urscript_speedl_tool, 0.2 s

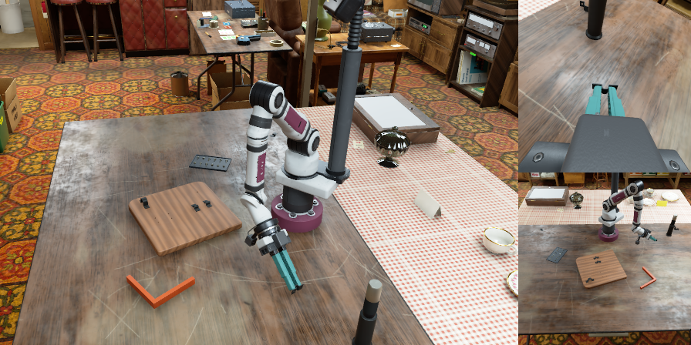R 115 870 870, 45 65 -62, -74 -12 -66, 10. Camera 932, 2 52 85, 100 -3 0

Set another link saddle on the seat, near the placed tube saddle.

speedl(in_tool([-0.049, 0.173, -0.128, -0.52, -0.19, -0.84]), a=5)
rq_move(235)
